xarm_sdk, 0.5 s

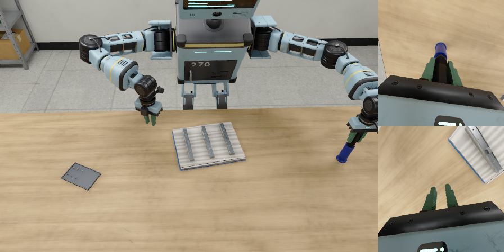R 416 -298 913, 0 0 -100, 44 90 0, 22. L 550 597 905, 0 0 -100, 1 -100 0, 30. Base. Camera 1347 -164 1871, -68 3 -73, 4 100 0
right.set_servo_cartesian([416.2, -298.3, 913.3, 179.8, 0.1, 154.2])
right.set_gripper_position(169)
left.set_servo_cartesian([549.7, 597.0, 905.0, -179.8, 0.2, 0.6])
left.set_gripper_position(228)
base.move(0.0, 0.0, 0.0)

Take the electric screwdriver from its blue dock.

right.set_servo_cartesian([416.0, -298.6, 913.4, 179.8, 0.1, 154.1])
left.set_servo_cartesian([547.5, 595.3, 989.7, -179.8, 0.1, 0.6])
left.set_gripper_position(2)
base.move(0.0, -0.1, 0.0)
